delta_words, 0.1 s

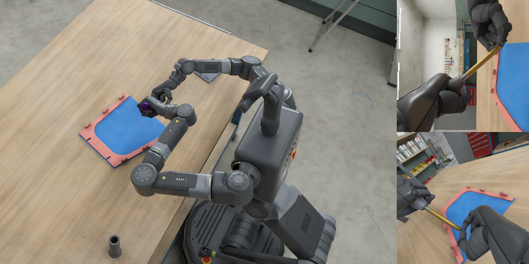R 18 1526 1221, 4 49 -87, -97 22 8, 0, tips 18 41 105, 19 54 107, 6 45 63, -10 43 56, -22 42 51. L -73 1446 1123, -79 58 -19, 42 29 -86, 0, tips 35 -62 103, 20 -35 71, 5 -34 71, -9 -29 68, -21 -28 66. Base. Camera 1631, 10 80 59, 99 -12 0

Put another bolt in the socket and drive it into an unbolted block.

R away 1 tipaway 0 open 1t501514492i503485489m500500500r500500500l501500500 L right 1 up 1 away 1 tipaway 0t499498499i502492485m500489484r499487482l499489482 B500500500
